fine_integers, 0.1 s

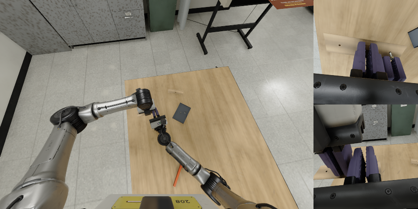R 430 14 975, 95 31 7, 31 -95 1, 6. L 430 59 964, -1 0 -100, 26 -97 0, 7. Base. Head 0 69. Camera 216 0 1612, 37 0 -93, 0 -100 0
43006,1420,97482,-19830,-3220,-21219,623,42983,5926,96424,-31134,-4092,81,662,0,0,0,1,11958

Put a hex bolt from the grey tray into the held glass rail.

43007,1417,97334,-19841,-3230,-21182,628,42991,5953,96446,-31138,-4097,78,0,5,-2,-2,8,11958
